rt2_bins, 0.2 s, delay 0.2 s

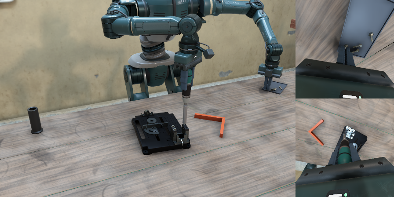R 575 -159 245, 1 0 -100, 50 -87 0, 30. L 330 484 15, 0 0 -100, 84 55 0, 4. Base. Camera 1364 -634 655, -82 34 -45, 38 92 0

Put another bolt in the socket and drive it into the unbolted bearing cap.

0 128 129 128 127 128 128 255 128 128 128 128 128 128 255 128 128 128
